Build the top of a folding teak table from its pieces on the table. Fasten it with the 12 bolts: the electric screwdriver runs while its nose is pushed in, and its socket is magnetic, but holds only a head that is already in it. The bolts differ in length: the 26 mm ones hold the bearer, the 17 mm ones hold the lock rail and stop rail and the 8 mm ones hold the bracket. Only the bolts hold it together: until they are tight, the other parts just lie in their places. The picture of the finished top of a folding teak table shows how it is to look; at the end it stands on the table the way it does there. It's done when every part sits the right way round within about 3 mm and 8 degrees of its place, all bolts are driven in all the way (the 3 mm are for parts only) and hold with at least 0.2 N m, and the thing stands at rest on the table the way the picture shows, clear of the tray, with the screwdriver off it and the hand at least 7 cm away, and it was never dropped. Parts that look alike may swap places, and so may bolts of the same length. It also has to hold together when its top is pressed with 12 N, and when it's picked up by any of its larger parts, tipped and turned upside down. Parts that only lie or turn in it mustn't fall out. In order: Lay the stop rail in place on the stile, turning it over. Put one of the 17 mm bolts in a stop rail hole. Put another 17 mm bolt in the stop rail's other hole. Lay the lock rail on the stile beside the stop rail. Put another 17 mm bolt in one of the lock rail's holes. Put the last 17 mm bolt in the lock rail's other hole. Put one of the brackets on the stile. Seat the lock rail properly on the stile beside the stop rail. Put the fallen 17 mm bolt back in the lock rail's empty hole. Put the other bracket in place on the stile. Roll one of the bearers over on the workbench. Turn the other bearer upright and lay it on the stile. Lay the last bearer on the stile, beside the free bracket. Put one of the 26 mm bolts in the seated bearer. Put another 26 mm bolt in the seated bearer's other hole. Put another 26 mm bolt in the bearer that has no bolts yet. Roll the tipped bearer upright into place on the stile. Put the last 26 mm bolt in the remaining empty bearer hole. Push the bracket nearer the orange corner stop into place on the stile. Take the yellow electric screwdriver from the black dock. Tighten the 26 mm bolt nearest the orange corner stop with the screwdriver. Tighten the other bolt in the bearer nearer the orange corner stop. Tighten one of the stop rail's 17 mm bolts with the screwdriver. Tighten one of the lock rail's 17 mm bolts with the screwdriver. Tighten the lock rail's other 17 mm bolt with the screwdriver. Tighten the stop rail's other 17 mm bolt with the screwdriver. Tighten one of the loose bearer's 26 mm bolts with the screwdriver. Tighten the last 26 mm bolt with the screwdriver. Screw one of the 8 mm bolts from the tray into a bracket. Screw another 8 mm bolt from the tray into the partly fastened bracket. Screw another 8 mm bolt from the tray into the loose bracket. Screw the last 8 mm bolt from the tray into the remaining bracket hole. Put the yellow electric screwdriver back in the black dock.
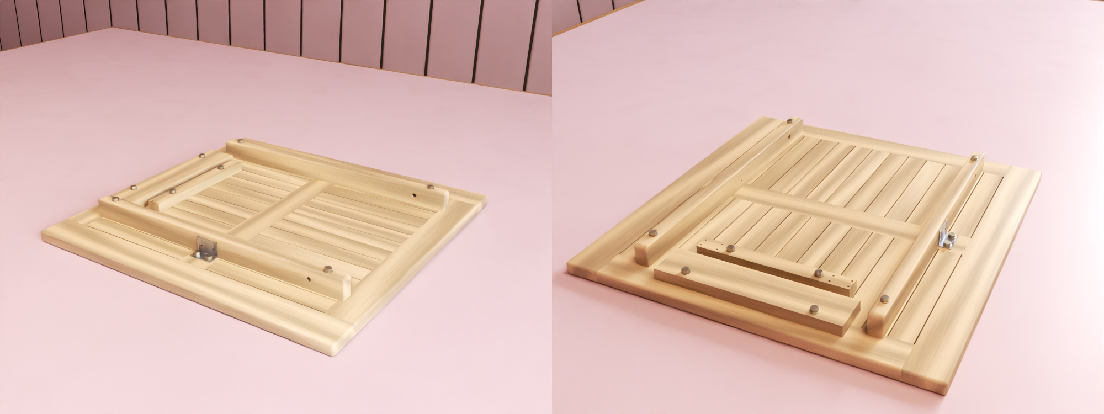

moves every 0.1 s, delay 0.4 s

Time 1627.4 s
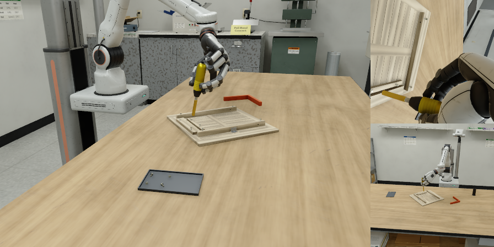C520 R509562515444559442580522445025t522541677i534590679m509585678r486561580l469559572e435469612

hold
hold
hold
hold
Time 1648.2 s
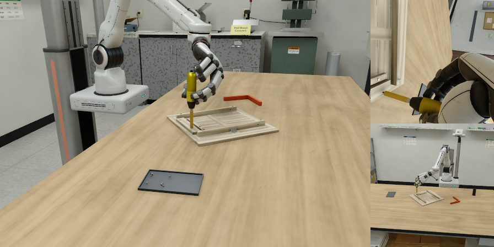C520 R503567498445561443575507434023t520542677i533589678m508583678r485561580l469560572e437471606

hold
Ri497481493
hold
hold
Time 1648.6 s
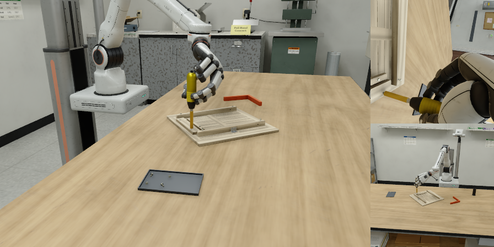C520 R503567498445561444575507434023t520542677i533589678m508583678r485561580l469560572e437471606

hold
hold
hold
R498504501
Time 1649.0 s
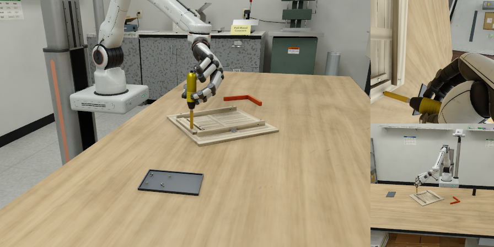C520 R503567498445561443575507434023t520542677i533589678m508583678r485561580l469560572e437471606

Rt505539486
R498504500
hold
R498504501
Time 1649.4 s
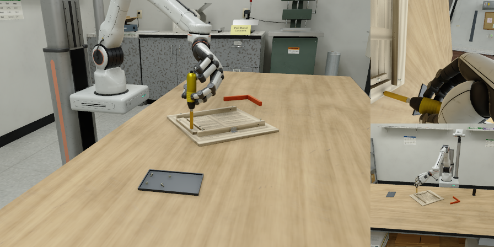C520 R503567498445561443575507434023t520542677i533589678m508583678r485561580l469560572e437471606

R498504501
hold
R498504501
hold
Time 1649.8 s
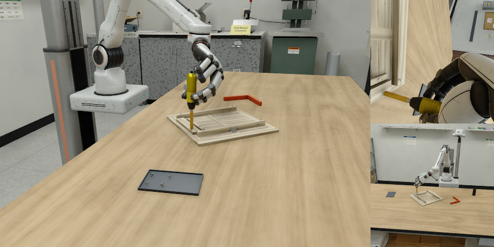C520 R503567498445561444575507434023t520542677i533589678m508583678r485561580l469560572e438471606

R498504501
hold
hold
hold
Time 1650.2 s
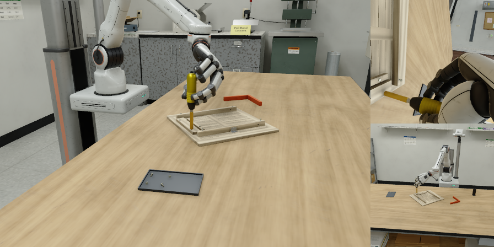C520 R503568498445561443575507434023t520542677i533589678m508583678r485561580l469560572e438471606

hold
Rt506539486
hold
R498504501
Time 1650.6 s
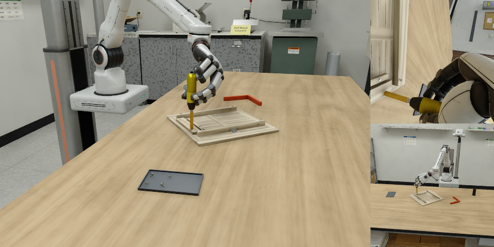C520 R503568498445561443575507434023t520542677i533589678m508583678r485561580l469560572e438471606

hold
R498504500
R498504500
R498505501
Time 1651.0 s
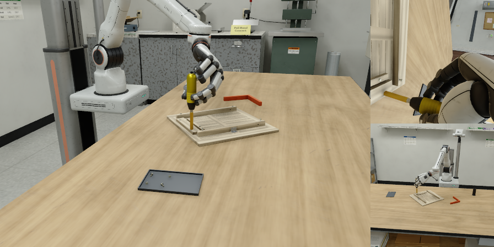C520 R503568498445561443575507434023t520542677i533589678m508583678r485561580l469560572e438471606

hold
R498504501
hold
hold
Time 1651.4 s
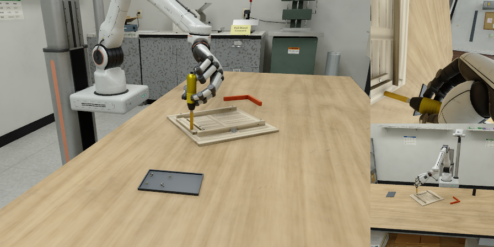C520 R503568498445561444575507434023t520542677i533589678m508583678r485561580l469560572e438471606

R497504501t509541485i498483495m500486494
R497504501
hold
hold
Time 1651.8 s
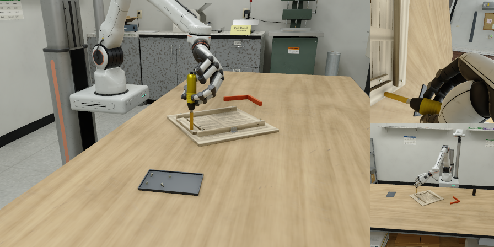C520 R503568498445562443576507435023t518540677i533587677m508582677r485561580l469560572e438471606

Rm499485493
hold
Ri497481494
Rm500485493
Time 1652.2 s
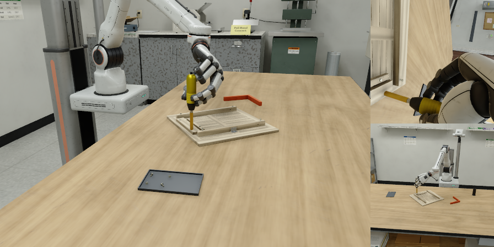C520 R503568498445562443575507435023t520541677i534588678m508583678r485561580l469560572e438471606

hold
hold
hold
hold
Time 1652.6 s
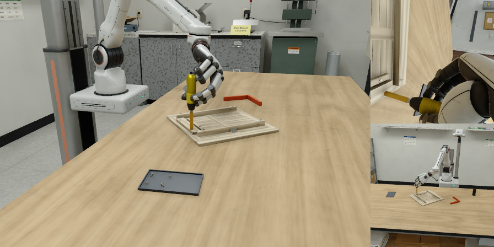C520 R503568498445561444575507434023t520541677i534588678m508583678r485561580l469560572e438471606

hold
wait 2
Rt507536487i497483494m500487494r500500499
R498502501t506530490i498486496m500490496
R499501500501500501500t506526492i498488497m500492497
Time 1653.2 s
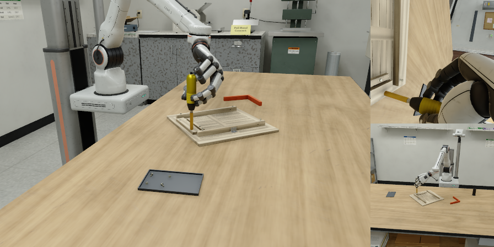C520 R503568498445561443575507434023t520541677i534588678m508583678r485561580l469560572e438471606

R503501497504500504500t505523493i499490497m499493497
R506503494506501507500t504521494m499494497
R509504491508501509500t503519495i499491497m500495498
R511505489510500511500t503518496i498491498
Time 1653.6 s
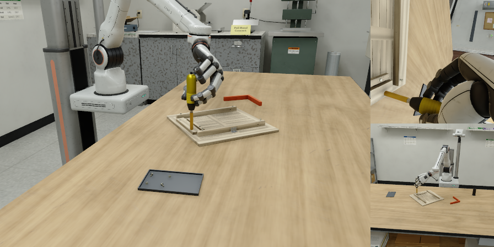C520 R503568498445561443575507434023t521541677i534588678m509583678r486561579l469560572e438471606

R512505489510500511500t503517496i498492498m500496498
R511506489510500511500t503516496
R509507491509500509500m500496498
R507506494507500507500i499493498
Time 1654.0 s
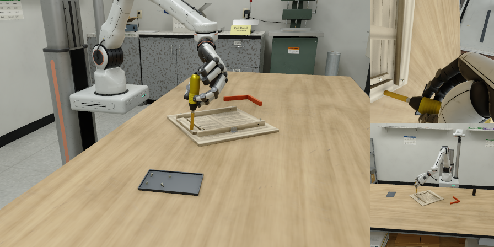C520 R505568496439560449574519435024t522541677i534589678m508583678r486561579l469560572e443475602

R502502497t504516496
R499499499501500501500t504515496
R499496500
R499494501500500499500
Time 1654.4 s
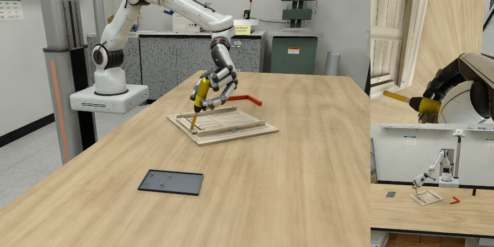C520 R510570492429556457569540440025t521541677i533589678m509584678r486561579l469560572e452484594

R497488502497500497500
R495483504495500494500t501514496
R492483508494500492500t500514497i499491498
R491485509493500492500t499513497
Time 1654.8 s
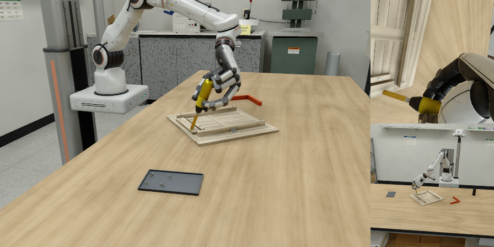C520 R511569491427555459567545441025t522541677i534590678m509584678r486561579l469560572e455487592

R494491506496500495500
hold
R500500500500501500500
hold
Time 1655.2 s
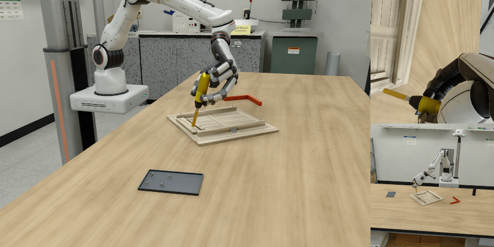C520 R509564492431558455570536439025t524542677i534591679m509584678r486561579l469560572e449481596

hold
Rt499514497
hold
hold
